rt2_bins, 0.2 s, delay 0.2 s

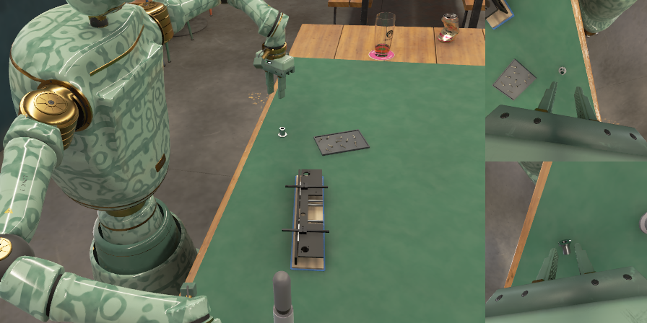R 426 -471 47, -14 18 -97, 81 59 -1, 33. L 401 329 161, 0 0 -100, -86 51 0, 34. Base. Camera 691 -845 856, -27 74 -62, 96 27 -9

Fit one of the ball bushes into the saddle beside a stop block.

0 128 126 124 128 128 124 179 128 128 128 128 128 128 176 128 128 128
